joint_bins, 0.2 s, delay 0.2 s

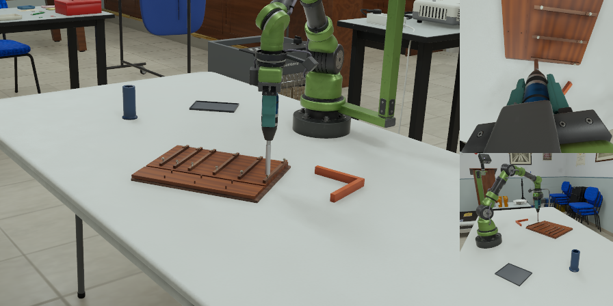R joints -25 33 12 77 -31 84 54, 415 263 167, 0 0 -100, -66 -75 0, 37. Camera 1341 1396 598, -55 -76 -33, -81 58 2

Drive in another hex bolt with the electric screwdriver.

131 128 132 129 126 129 107 0
